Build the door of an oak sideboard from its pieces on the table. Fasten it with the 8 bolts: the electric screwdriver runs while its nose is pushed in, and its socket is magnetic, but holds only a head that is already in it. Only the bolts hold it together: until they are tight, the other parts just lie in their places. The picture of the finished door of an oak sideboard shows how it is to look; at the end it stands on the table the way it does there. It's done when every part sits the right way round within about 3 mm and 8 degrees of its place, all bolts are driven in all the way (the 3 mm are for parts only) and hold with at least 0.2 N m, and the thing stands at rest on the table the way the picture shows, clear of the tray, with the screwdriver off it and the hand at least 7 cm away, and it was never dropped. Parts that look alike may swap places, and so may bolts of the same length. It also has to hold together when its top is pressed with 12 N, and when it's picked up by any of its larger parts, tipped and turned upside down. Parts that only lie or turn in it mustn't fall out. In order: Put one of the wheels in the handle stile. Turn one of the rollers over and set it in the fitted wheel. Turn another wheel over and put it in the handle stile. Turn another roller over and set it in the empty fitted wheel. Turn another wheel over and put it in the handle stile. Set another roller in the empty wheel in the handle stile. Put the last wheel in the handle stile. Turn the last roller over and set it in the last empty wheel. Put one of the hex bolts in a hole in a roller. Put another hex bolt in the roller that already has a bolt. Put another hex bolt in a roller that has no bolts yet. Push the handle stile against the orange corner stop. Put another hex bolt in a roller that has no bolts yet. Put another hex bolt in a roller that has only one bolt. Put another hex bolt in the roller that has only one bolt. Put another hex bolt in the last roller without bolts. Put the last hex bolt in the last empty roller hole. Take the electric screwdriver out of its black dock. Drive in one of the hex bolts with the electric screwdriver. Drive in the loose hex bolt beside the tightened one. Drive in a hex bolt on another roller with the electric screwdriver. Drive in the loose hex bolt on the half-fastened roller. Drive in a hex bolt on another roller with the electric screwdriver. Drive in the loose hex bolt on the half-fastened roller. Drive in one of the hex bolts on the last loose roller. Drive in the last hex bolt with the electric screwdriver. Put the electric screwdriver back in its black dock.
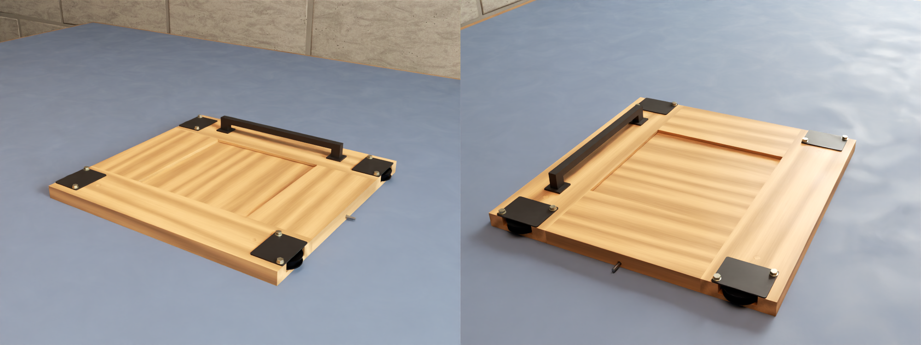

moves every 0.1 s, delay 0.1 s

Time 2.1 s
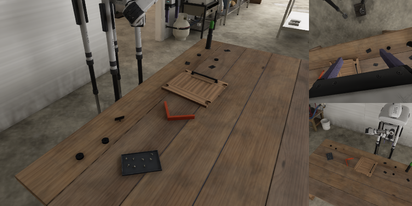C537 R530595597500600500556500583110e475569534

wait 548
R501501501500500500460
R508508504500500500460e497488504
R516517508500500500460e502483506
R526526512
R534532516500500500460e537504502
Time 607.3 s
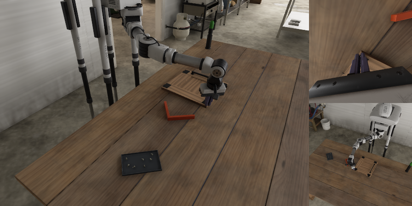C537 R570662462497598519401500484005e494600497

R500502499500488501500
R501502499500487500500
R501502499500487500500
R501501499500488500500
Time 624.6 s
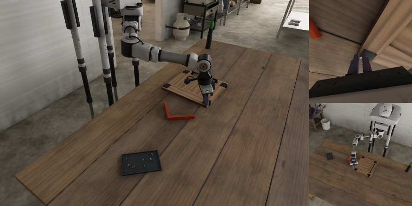C537 R568661463519598501497500600012e472597493

R495482496500499501500
R490484490500496504500
R479486480500492509500
R470487471499489513500
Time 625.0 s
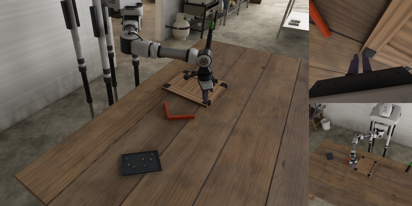C537 R563654459513599501492500600012e472593494

R465488465498488515500
R463489462497486516500
R460492461496486516500
R460494461495486516500
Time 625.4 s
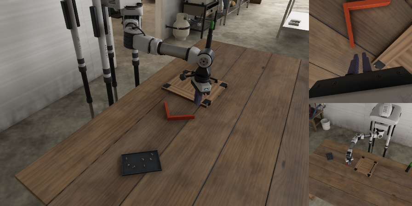C537 R548649444491600498473499596012e477587494

R459496462494486516500
R458497462493486516500
R457498461492485515500
R457499460492485515500
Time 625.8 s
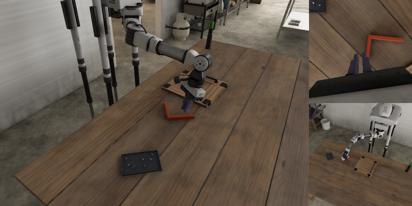C537 R533648431474596488457499590012e479585495

R459500460491486514500
R460502460490486514500
R460504460489486513500
R460506461489486513500
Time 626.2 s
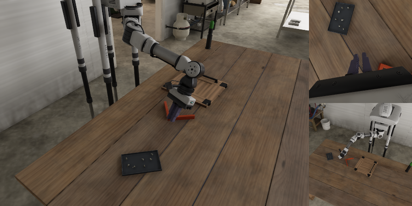C537 R514649412459585467437499578012e475584494

R460507463488485512500
R460509463488485511500
R461510462487486510500
R462512463487486510500
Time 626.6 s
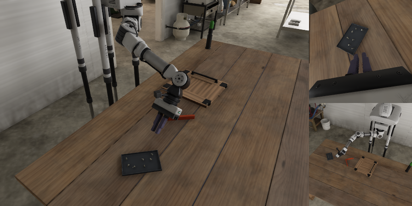C537 R497652397455570445423500564012e467585494

R464514464487487509500
R467514467488488507500
R472512473490490506500
R478510480492492504500
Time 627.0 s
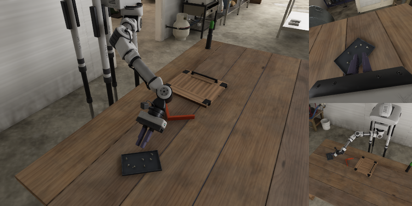C537 R483657383458555428413499550012e460590494

R486507486494494502500
R491504491496496501500
R496502496498498501500
R499501499
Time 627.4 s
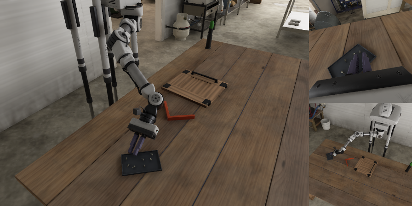C537 R479659379461550422411500545012e457592494

hold
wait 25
R499501498
R497503493500499500500
R495506487
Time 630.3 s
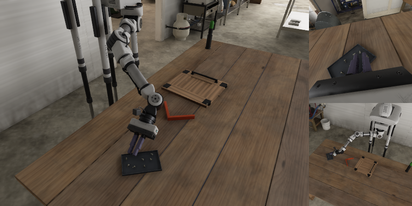C537 R479659379461549422410500544012e458593494

R494506485500498500500
R494506486
R495506488500498500500
R497507490
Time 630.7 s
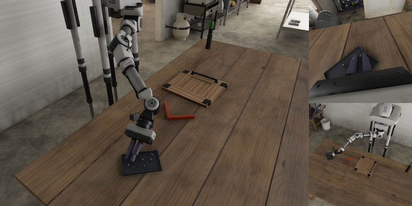C537 R476662373463550421410500543012e461599494

R498508494
R500506498
hold
hold
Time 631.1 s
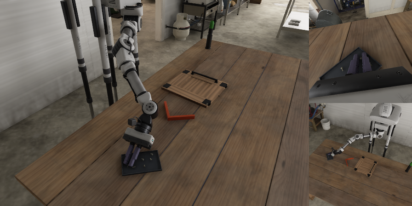C537 R476664371464549421409500542012e463601494

hold
hold
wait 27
R500500501
R500499502
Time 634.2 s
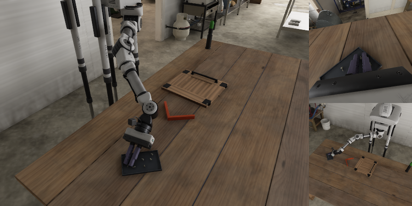C537 R476664371464549421409500542012e463601494

hold
hold
R500501500
R500502500
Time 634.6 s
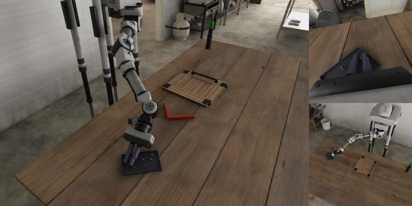C537 R476664371464550421409500542012e462601494

hold
hold
hold
hold
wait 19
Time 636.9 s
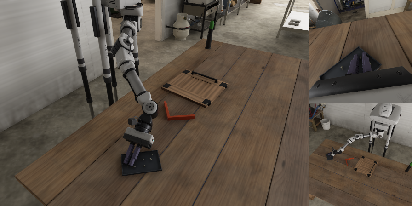C537 R476664371464549421409500542012e462601494

hold
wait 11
R500501500500499500496
hold
R499501500500500500496
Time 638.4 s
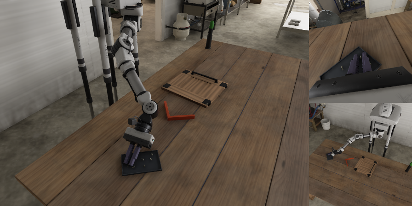C537 R476664371464549421409500541012e462601494

hold
R500501499500500500497
hold
hold
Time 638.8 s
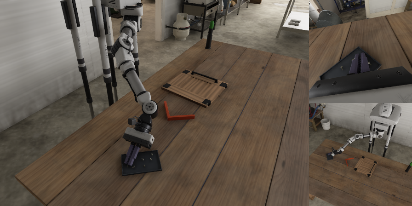C537 R476664371464549421409500541005e462601494

R500501500500500500504
hold
hold
hold
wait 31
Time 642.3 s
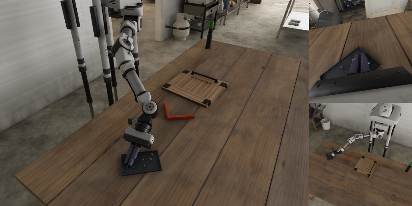C537 R476664371464549421409500541005e462601494

hold
R500499500
R500493500
R501485501501501500500
R508481509503503498500
R516482519506504497500
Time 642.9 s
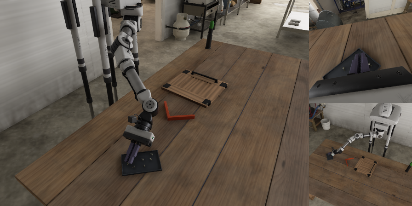C537 R477660372463551422410500543005e461597494

R526485529509506496500
R533486535512509494500
R537487540513510493500
R537489542513510492500
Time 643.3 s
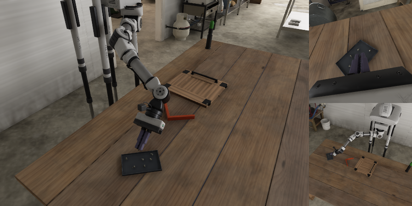C537 R489654386460564434415500552005e462588494

R537491542513510492500
R538492541513510492500
R537494541512510491500
R536496541512510490500
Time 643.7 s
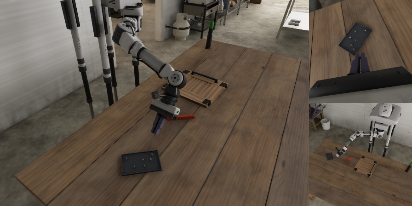C537 R505650403461579452422500563005e466583494

R535496541512511490500
R537497541511510490500
R539498541511510490500
R540498542511510489500
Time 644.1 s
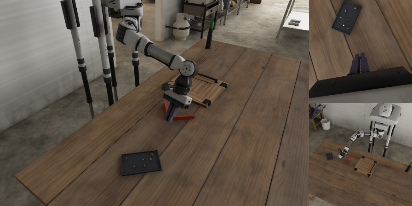C537 R519649419468590470432500573005e470582494

R540500542510510488500
R538502542509510488500
R537504541509511488500
R538505541509510488500
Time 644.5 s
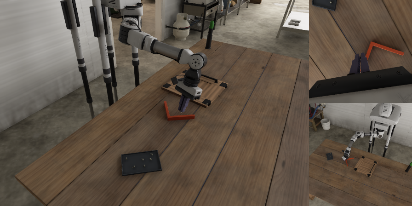C537 R533649434478596484442500581005e471583494

R538505541509510488500
R538504542508510487500
R537505542507510486500
R537507541507509486500
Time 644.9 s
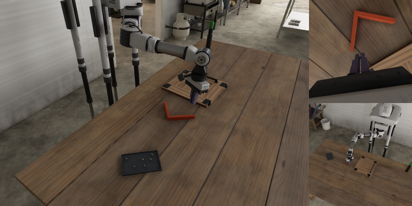C537 R551651454497600498456500590005e471587494

R535507538507509487500
R533507536506509488500
R528504531504508489500
R522503526503506491500
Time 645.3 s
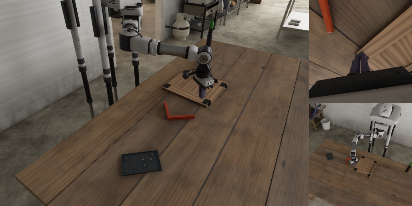C537 R564653468514599505467500594005e470591493

R516502518502504494500
R511502512502502496500
R506501506501501498500
hold
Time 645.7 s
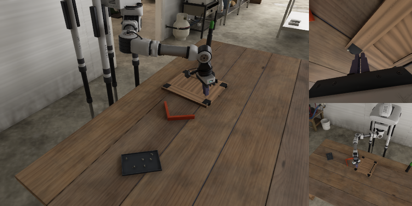C537 R569654474521598507471499596005e470593493

hold
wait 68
R500501500
R500506501
R501513501
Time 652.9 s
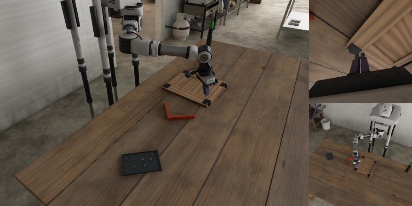C537 R569654474521598507471500596005e470594493

R501516501499500501500
R500514500
R500510500
R500507500
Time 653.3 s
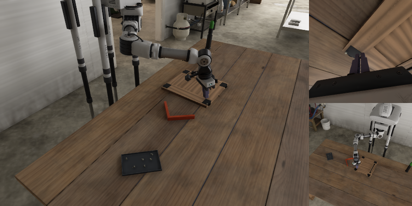C537 R570660474520598506471500596005e471595493

R500504501
R500503501
hold
hold
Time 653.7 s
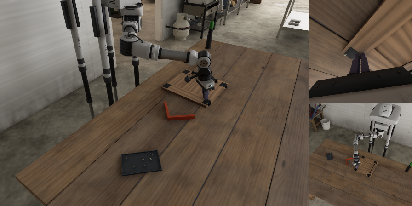C537 R570661474520598506471500596005e471596493

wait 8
R499502501
hold
hold
R500500500
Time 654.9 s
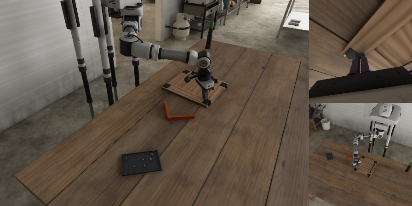C537 R569662475520598506471500596005e470596493

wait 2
R500500499
hold
R501499499
R501499500
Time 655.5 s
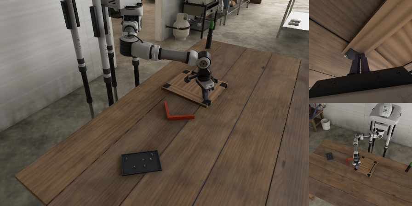C537 R569662474520598506471500596005e471596493

hold
R501500501
hold
hold
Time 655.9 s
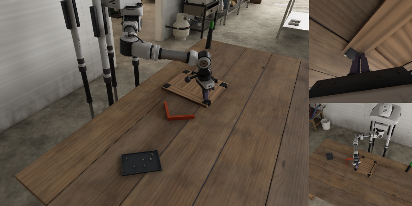C537 R570662475520598506471500596005e471596493

R499500501
hold
hold
hold
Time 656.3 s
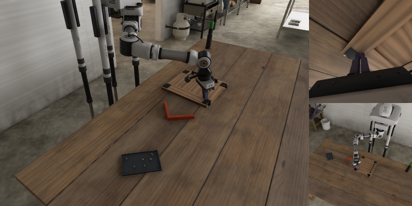C537 R570661475520598506471500596005e471596493

R500501500
R500501499
hold
hold
hold
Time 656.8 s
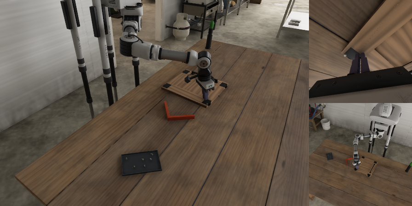C537 R570662475520598506471500596005e471596493

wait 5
R500501500500495500500
R501502500500487500500
R501503500501480500500
R500503499500478500500
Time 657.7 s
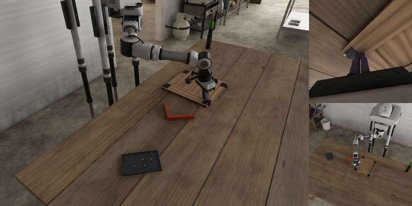C537 R570662475519598509456500590005e472597493

R500503499500478500500
R501502499500478500500
R502502499500477501500
R502502499499477501500
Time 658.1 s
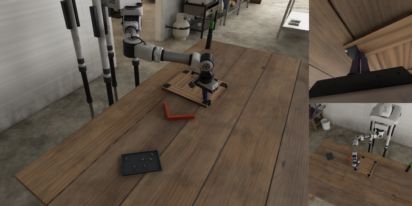C537 R570662474515598515430500572005e476599494

R501502500499478500500
R500502500500478500500
R500503501500478500500
R500503501500477501500
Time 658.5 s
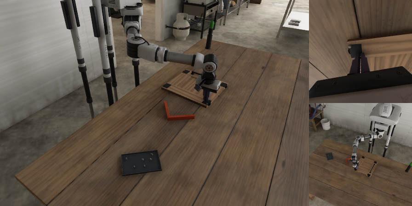C537 R571662474510598519411500546005e480599494

R500503500500477500500
R500503500500477500500
R500503500500478500500
R500503499500478501500
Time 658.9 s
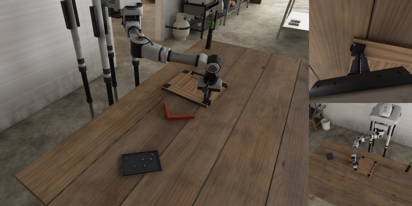C537 R571662474504598521401501516005e485599495

R500503499500477501500
R500503499499477500500
R501503499499478500500
R502503499499478500500
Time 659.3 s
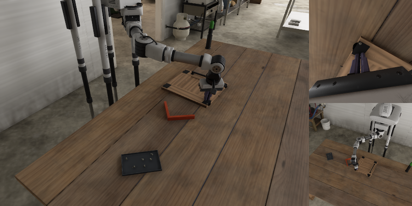C537 R571662473497598521401501484005e490599496

R502502500500477501500
R502502501500477500500
R502502501500478500500
R501502501499478500500
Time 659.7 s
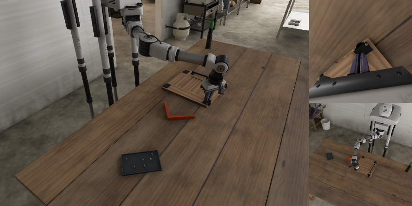C537 R572662474490598519411500454005e494598497

R501502501499482500500
hold
hold
hold
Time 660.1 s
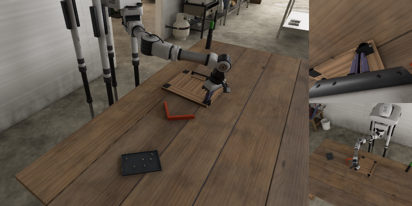C537 R572662474487598517420500440005e496598498

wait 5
R500502501500502500500
R499502500500510500500
R499502500501517500500
R499502500501520500500
R499502500500521500500
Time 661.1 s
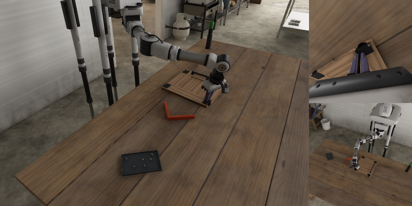C537 R572662474490598519412500453005e494598497

R499502500499521500500
R499502501500521500500
R499502501500521500500e491506498
R499502501500521500500
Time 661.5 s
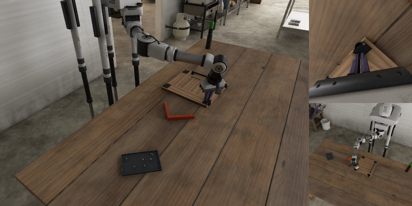C537 R571662473496598521402500480005e490599496

R499502501500521500500
R499502501501521500500
R499502501501521501500
R499502501500521501500
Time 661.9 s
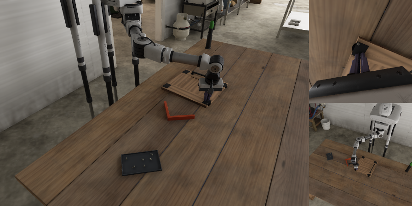C537 R571662473503598521400500510005e485600495

R499502501500521500500
R499502501500521500500
R500502501501521500500
R500502501500520501500
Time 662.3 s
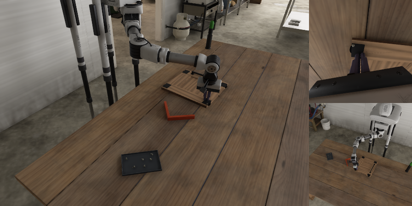C537 R570662474508598519407500538005e481600495

R500502501500520501500
R499502501500521500500
R499502501501521500500
R500502501500521500500
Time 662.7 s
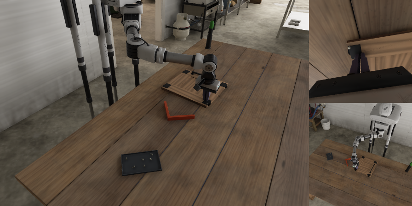C537 R570662474513598516422500563005e477600494

R500502502500521500500
R500502502500521500500
R500502501501521500500e493495499
R500502501501521500500
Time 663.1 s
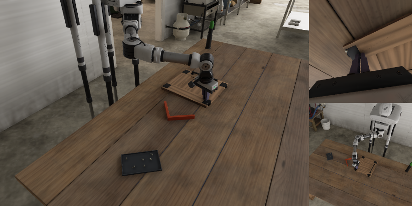C537 R570662474517598512443500582005e473599494

R500502501500521500500
R500502501500521500500
R500502501500521500500
R500502502500521500500
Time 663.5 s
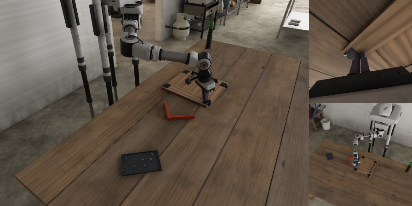C537 R570662474520598506469500595005e470597493

R500502502500521500500
R500502501501518500500
R500501501501511500500
R500500501
